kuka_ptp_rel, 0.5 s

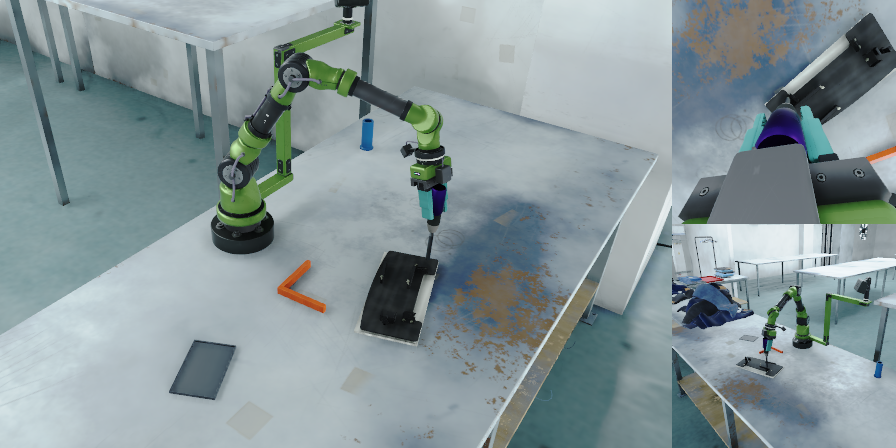R joints -23 25 -2 83 -27 70 16, 482 154 200, 24 -5 -97, -20 -98 0, 41. Camera 996 -1009 1005, -47 68 -56, 81 58 3

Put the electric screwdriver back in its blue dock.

PTP_REL {A1 1.12, A2 -3.53, A3 -0.62, A4 4.30, A5 0.44, A6 -0.92, A7 0.05}
GRIP(31.6)
